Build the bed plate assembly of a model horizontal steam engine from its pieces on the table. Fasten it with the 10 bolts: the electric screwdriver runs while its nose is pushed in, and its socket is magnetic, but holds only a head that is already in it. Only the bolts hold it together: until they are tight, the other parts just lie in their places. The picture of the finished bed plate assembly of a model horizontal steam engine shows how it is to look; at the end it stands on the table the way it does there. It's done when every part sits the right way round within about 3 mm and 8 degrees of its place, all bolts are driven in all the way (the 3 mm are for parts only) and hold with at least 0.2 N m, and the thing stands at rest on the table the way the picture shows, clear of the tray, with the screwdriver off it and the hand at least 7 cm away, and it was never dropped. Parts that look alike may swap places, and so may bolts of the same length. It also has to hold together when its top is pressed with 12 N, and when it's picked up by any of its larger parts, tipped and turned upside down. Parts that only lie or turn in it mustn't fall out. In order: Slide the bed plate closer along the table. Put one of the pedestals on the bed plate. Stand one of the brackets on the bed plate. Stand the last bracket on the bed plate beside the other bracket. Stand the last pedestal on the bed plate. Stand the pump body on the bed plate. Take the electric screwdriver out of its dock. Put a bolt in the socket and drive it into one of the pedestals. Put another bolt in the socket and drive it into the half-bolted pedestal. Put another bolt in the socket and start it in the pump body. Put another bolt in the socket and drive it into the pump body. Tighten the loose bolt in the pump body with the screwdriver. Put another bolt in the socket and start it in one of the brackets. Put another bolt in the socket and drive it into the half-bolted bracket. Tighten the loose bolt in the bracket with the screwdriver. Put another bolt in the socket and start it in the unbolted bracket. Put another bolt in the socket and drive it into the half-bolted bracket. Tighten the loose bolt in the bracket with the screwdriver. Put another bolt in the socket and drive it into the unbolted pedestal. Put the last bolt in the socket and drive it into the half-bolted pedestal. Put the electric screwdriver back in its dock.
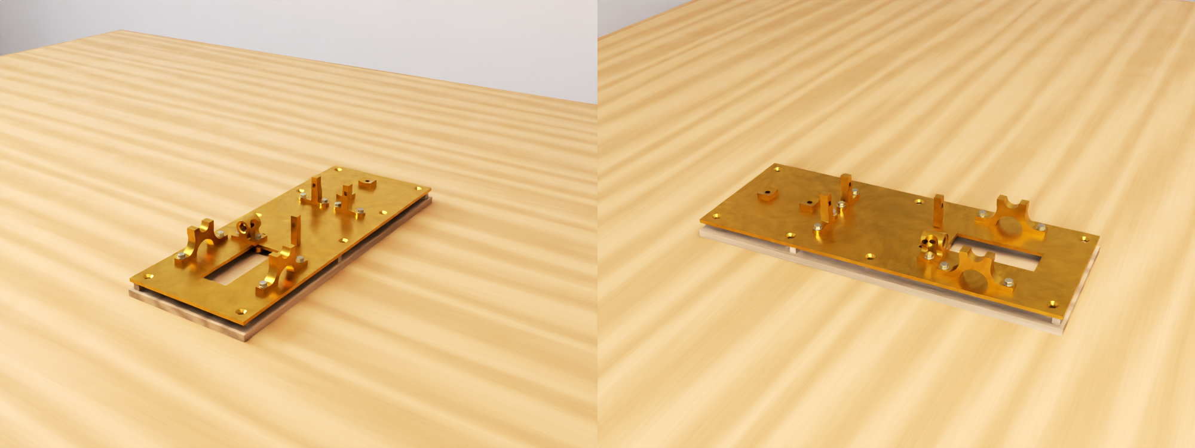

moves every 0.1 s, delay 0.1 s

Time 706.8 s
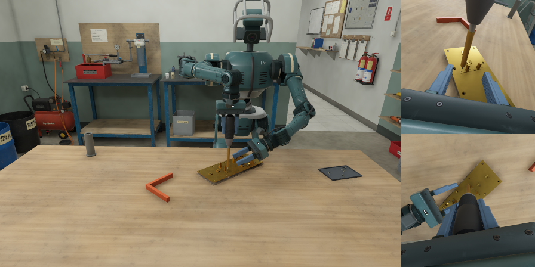C521 R529598499501600498400500496037e485542562 L536630504412545488486500599057e629596571

hold
R500499500
hold
hold
hold
hold
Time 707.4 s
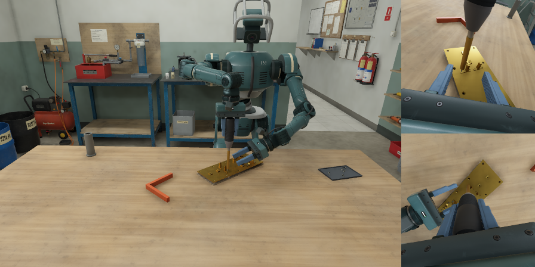C521 R529599499501600498400500496037e485542562 L536630504412545488486500599057e629596571

hold
hold
hold
hold
hold
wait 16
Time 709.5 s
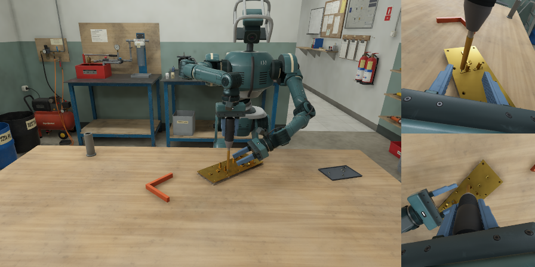C521 R529599499501600498400500496037e485542562 L536630504412545488486500599057e629596571

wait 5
R500499500
R499500500
R499501501
R500502501
R501502501
R501501500
